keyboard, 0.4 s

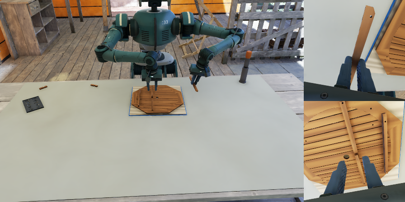R -8 686 1167, 1 98 20, -100 1 0, 31. L 252 709 1269, -23 96 19, -97 -22 -7, 12. Base. Camera 793, -1 55 83, 100 1 0

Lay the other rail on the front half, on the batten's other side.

R> a3 r28 w15 e6 l15 x5 L> a72 r20 s35 e9 j11 x12
